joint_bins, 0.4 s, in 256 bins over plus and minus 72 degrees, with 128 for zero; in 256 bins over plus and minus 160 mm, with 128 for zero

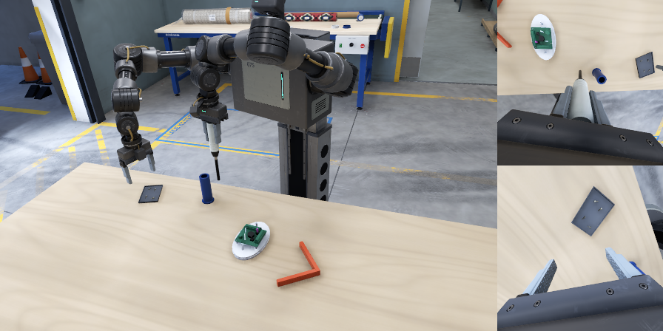R joints 102 30 -115 92 -71 10 62, 564 -257 152, 0 0 -100, -100 1 0, 92. L joints 121 1 -100 109 -71 26 25, 414 -2 305, 0 0 -100, 8 -100 0, 30. Torso joints 722. Base. Camera 1142 838 865, -62 -59 -52, -65 75 -7

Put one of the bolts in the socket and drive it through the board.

127 124 129 123 128 130 125 213 128 131 128 130 127 128 130 47 128 128 128 148
